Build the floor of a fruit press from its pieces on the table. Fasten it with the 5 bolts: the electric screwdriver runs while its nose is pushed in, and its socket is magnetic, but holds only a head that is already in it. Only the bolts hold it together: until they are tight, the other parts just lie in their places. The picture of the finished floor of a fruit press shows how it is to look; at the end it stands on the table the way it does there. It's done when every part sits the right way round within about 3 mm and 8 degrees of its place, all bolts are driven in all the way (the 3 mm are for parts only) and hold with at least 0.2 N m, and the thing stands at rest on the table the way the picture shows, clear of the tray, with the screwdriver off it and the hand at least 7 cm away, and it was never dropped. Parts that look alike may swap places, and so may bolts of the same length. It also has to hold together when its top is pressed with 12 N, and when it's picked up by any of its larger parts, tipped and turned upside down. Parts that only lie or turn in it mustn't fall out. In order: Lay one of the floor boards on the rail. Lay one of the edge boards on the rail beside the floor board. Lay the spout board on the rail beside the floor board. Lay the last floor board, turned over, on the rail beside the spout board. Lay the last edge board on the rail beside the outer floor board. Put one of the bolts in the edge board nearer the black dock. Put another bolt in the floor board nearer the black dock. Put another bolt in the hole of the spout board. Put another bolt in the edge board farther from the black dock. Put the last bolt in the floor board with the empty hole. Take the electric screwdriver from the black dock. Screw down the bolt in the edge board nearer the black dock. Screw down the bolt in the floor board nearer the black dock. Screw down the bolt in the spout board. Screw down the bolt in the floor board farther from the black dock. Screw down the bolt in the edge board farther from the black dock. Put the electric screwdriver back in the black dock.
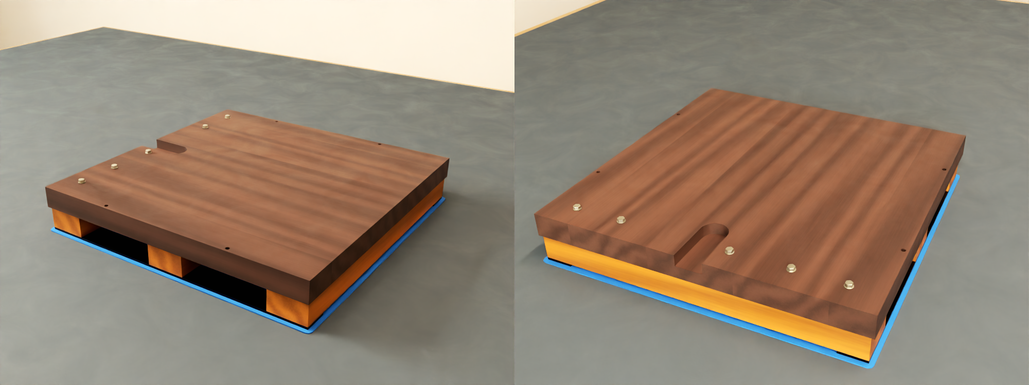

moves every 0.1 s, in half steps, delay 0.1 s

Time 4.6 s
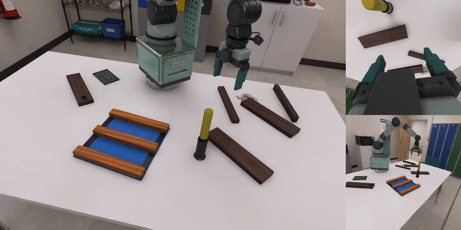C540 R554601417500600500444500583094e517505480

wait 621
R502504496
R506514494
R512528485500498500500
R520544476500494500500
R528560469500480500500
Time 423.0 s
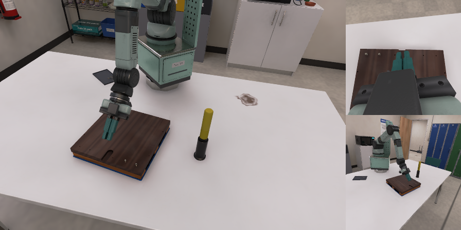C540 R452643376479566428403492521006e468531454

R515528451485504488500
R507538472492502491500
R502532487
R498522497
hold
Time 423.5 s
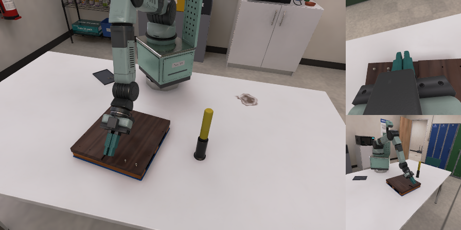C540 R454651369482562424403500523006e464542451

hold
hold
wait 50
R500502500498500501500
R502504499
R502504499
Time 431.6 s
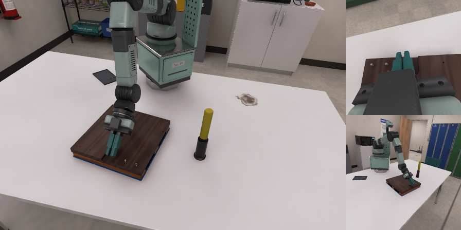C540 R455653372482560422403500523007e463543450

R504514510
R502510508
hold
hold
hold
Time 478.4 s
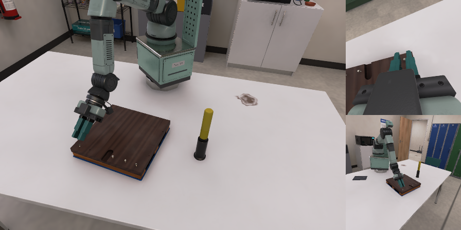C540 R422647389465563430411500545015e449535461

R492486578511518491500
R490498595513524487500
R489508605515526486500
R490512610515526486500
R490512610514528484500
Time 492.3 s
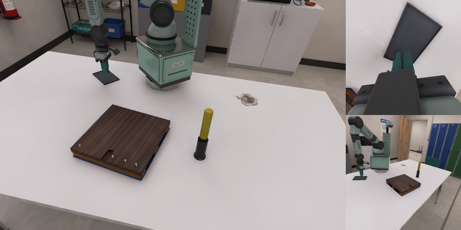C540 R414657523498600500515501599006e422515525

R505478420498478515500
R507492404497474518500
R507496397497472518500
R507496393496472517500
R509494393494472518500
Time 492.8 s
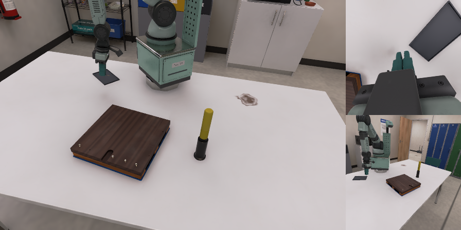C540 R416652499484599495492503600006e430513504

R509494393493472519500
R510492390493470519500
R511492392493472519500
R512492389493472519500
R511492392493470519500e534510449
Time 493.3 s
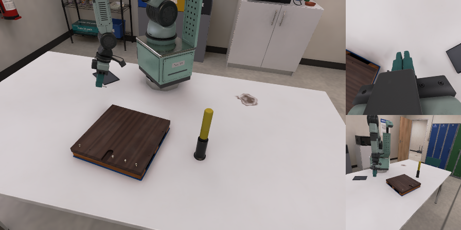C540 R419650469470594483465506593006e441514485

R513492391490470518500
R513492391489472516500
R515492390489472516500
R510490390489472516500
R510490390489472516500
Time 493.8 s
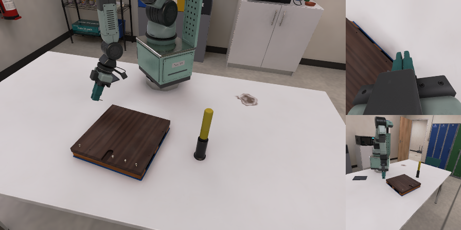C540 R423648439462586465440506580006e450518473

R510488390489472516500
R512488389488472515500
R513488391487472513500
R515488387485472514500
R515488390485472514500
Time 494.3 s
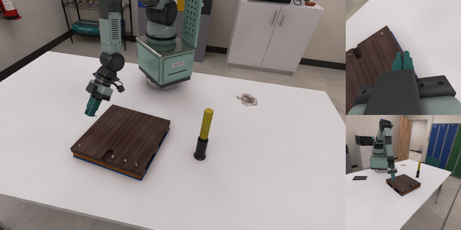C540 R426645408463576446420504560006e455524465

R515488395485472514500
R514492400484474512500
R511498411486478511500
R508514432491484508500
R508534455493488504500
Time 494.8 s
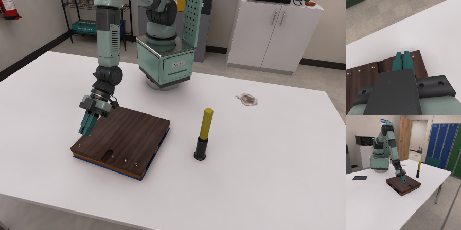C540 R430643381469563429408500540006e454534458

R504538479
R500532493498498501500
R499518498
hold
hold
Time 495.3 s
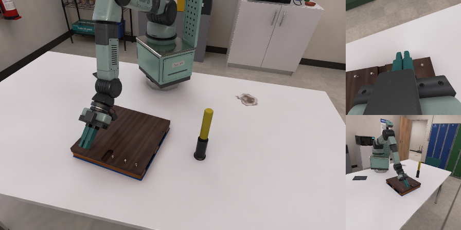C540 R431651377471561426407500536006e452541456

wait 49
R500502500
R499506503
R499508503
R500506500
R500504500
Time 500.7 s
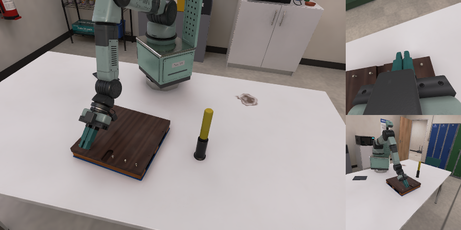C540 R431652377471561426407500536006e452542455

R500504500
R500504500
R500504500
hold
R499504503
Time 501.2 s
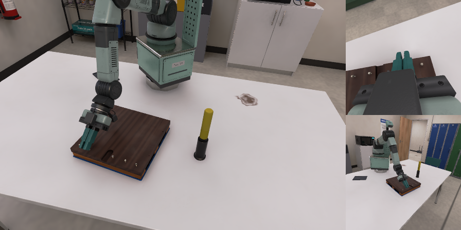C540 R431653377471561426407500536006e452543455

hold
hold
hold
hold
hold
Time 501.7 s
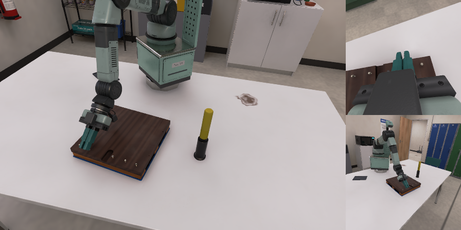C540 R431653377471561426407500536006e452543455

R499504503502500499500
hold
hold
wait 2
R500504504
R502504508
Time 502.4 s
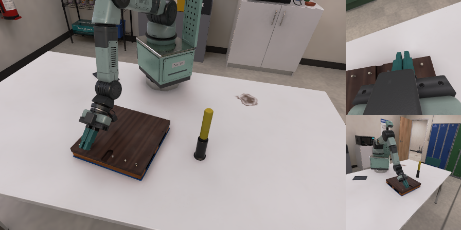C540 R431653377472561426407500536006e451543455

R505506511
R507508515
R508510516
R509512518
R510514520
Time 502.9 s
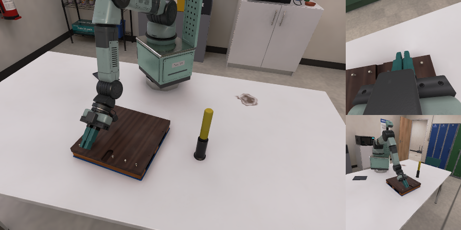C540 R431653378471560425407500536007e451543455

R510516520503500498504
R509518518
R505520516
R502510508
hold
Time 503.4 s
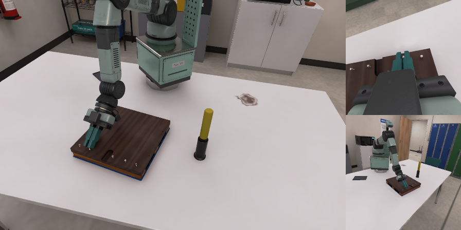C540 R432655381471560425407500536007e451544455

hold
hold
hold
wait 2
R502504503504500500515
R502504503504500500509
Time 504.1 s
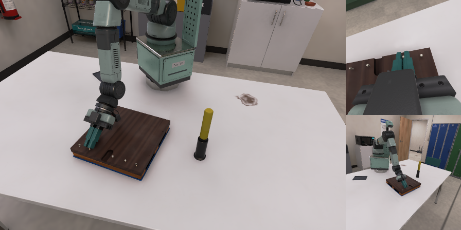C540 R433656382471561426407500536009e451544455

R500500504502500499500
hold
R500500500
hold
hold
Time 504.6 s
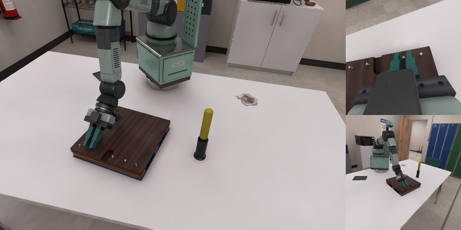C540 R433656382472562426407500536015e451544455

hold
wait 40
R499496498
R499488498
R503474501
R508452502
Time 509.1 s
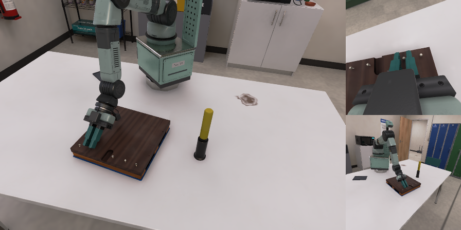C540 R433654382472562427407500536015e452541456

R519434505503496498504
R543426513510492496500
R566428523514490496509
R579434529517488494500
R584440533519484493505
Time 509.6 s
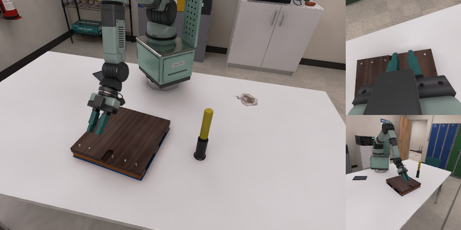C540 R444636386477568430405500530024e461521464

R590442532520484495500
R592444528521484496506
R594446527523482495500
R595448524525482494507
R598450522526482496500
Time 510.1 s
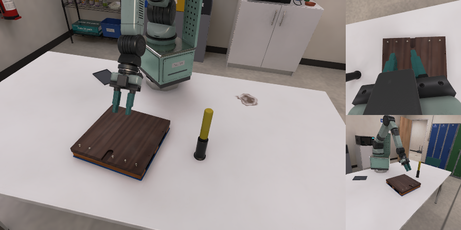C540 R468620395491581442401500515042e480504476

R599454516527480498507
R602458510528480499500
R604462504528480499506
R605468499529478501500
R602476494529478501500
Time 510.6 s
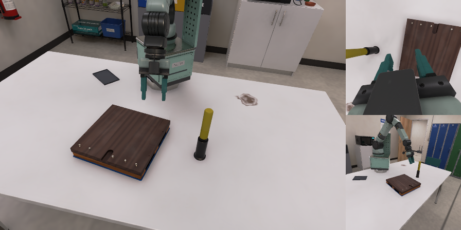C540 R496608398501593464400500496055e500500481

R604482486529478501500
R602488479528480504500
R600496479526480505500
R594502477522482505500
R582508480519486505500
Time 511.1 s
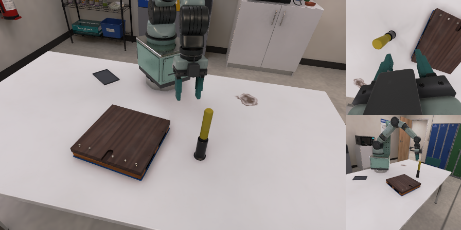C540 R524605394502599489403500477055e512511470

R564512486515488502500
R540510489508492502500
R522504494506496501500
R508502498503498501500
hold
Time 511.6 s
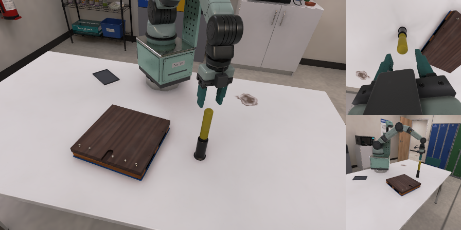C540 R537606391500600500405500469055e517519464

hold
R500500500
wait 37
R500500500500500500496
R500506500
R502518499500500500489
R502536499
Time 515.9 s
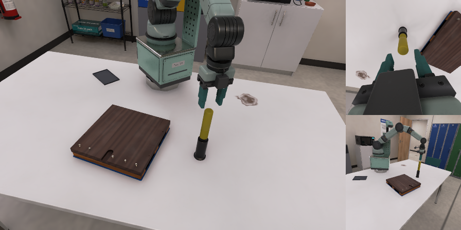C540 R537608390500600500405500469044e517519464

R502556496500500500497
R501566497
R499572498
R500568500
R500558500
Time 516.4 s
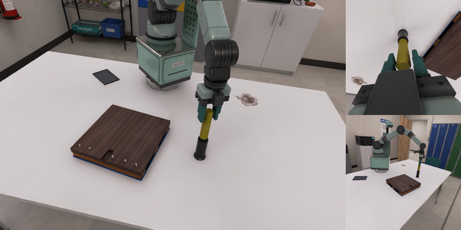C540 R537626390500600500405500469041e518527459

R500542500
R500530500500500500503
R502518499
hold
R500502500499500498496
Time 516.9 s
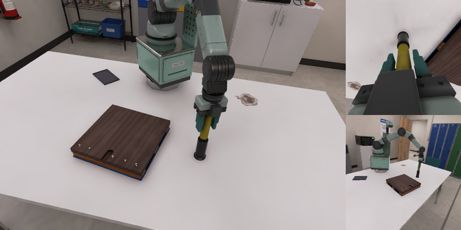C540 R537633390500600500405500469044e519531457

R500500500500500500460
R500500500500500500460
R500500500500500500460
R500500500500500500470
R500500500
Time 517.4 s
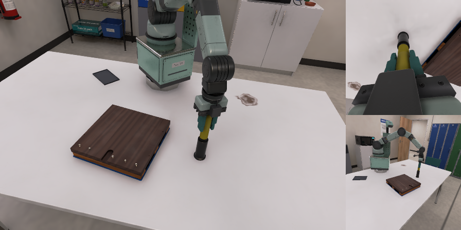C540 R537633390500600500405500469030e519531457

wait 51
R500494500
R498486501e506492506
R499470503
R501452502
R499434498
R500418496
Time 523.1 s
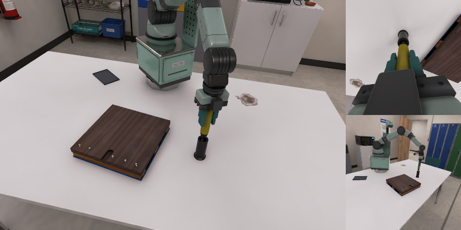C540 R537623390500600500405500469030e519526460

R499414498
R498418501
R488438496
R471460487
R446484477
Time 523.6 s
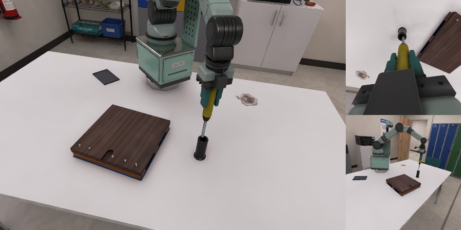C540 R534605389500600500405500469030e515519464

R424498464
R412504460
R404504458
R404504458
R401504457
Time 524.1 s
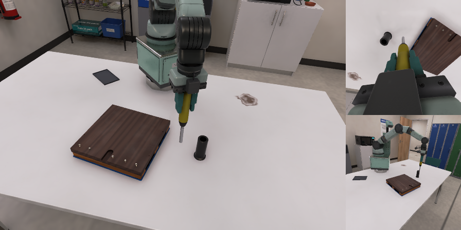C540 R510606378500600500405500469030e503525456

R404506458
R401508457
R408512461
R412516465
R434526473
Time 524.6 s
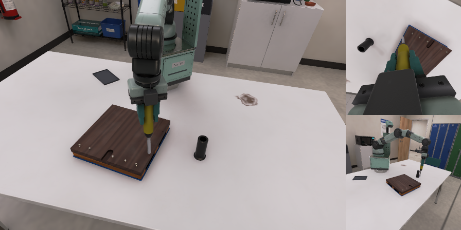C540 R484609367500600500405500469030e490539448

R457540484
R483540492
R495530496
R499520498
hold
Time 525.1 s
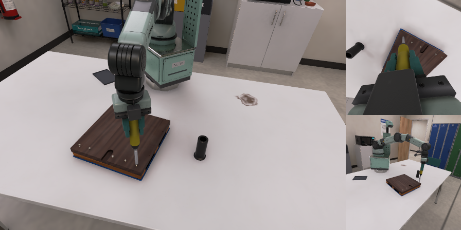C540 R478618365500600500405500469030e486546445

hold
hold
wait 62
R499500506
R497504511
R496506509
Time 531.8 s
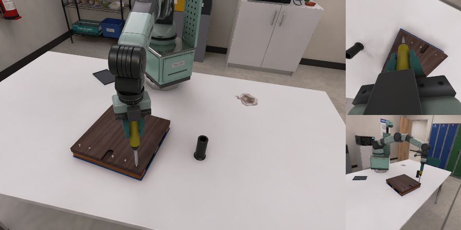C540 R478619366500600500405500469030e486544445

R496506505
R499506503
R501504502
R500504500
R500504500e508504498
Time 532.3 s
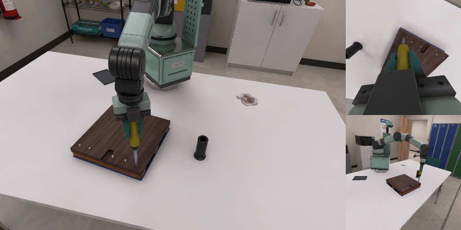C540 R478620366500600500405500469030e486544446

R500506500
R500508500
hold
hold
hold
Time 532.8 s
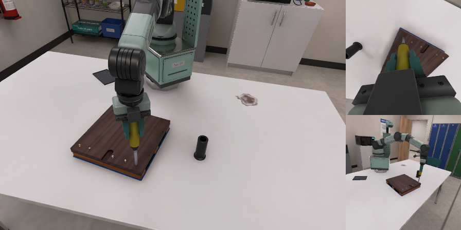C540 R478620366500600500405500469030e487544445

hold
hold
hold
hold
hold
hold
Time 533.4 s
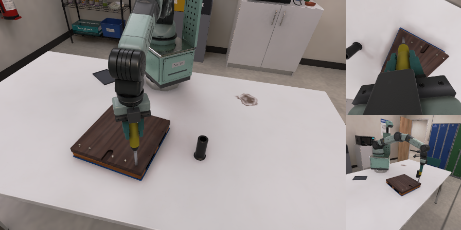C540 R478621366500600500405500469030e487544445

hold
R498500501500476500500
R498498501500434500500
R498496501500420500500
R499496498500436500500
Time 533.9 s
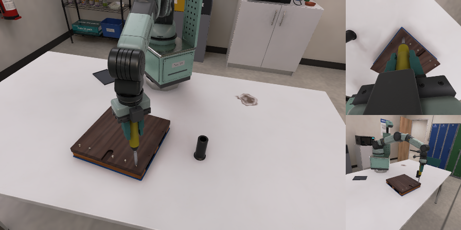C540 R478621366500600500424500435030e485544446

hold
R501498497498512501500
R502498496499550503500
R502498496499582503500
R502498499498598501500
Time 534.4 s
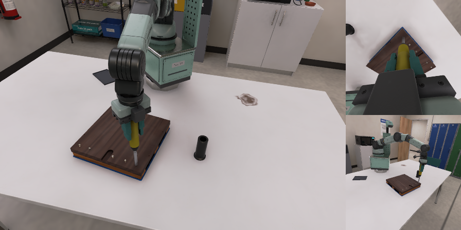C540 R478621366499600500412500453030e486545445

R501496502497604499500
R499496503497588499500
R498498501500564500500
R498498501
R498498501500488500500
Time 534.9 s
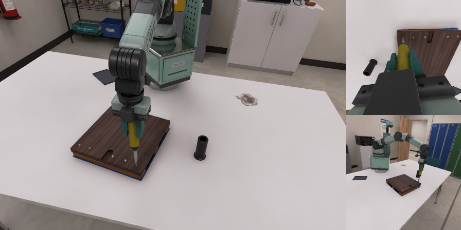C540 R478621366499600500402499520030e489544445

R497498499500450500500
R500500500500418500500
R502500499500424500500
R502500499500462500500
hold
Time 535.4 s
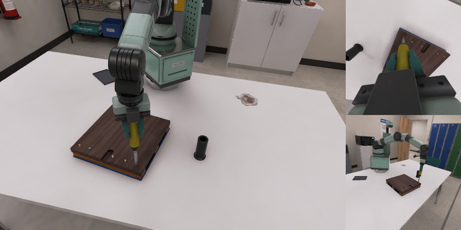C540 R478621366500600500405500469030e486544445

hold
R500500500500500500500
hold
hold
hold
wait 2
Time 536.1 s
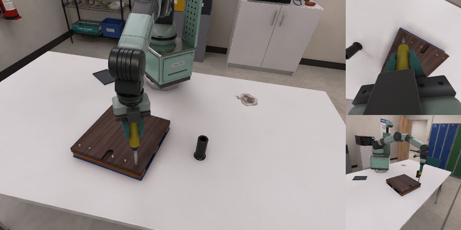C540 R478621366500600500405500469030e486544445

hold
hold
hold
R502504499
R502506499
R502510499
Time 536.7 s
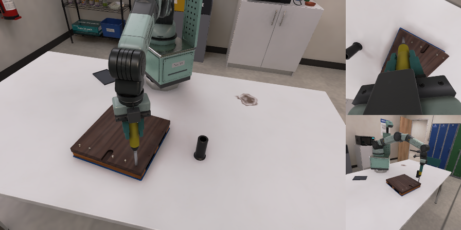C540 R478621366500600500405500469030e486544445

R500510500
R500510500
R499512498
hold
R500510500
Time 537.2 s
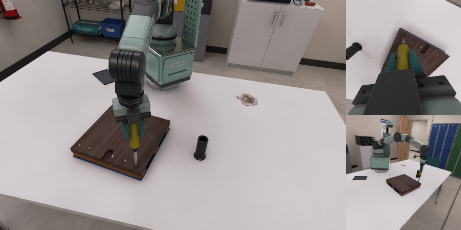C540 R478622366500600500405500469030e486545445

R500510500
hold
R500510500
hold
R500510500
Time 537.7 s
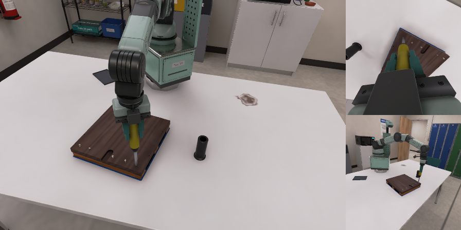C540 R478622366500600500405500469030e486545445

hold
hold
R498510501
hold
hold
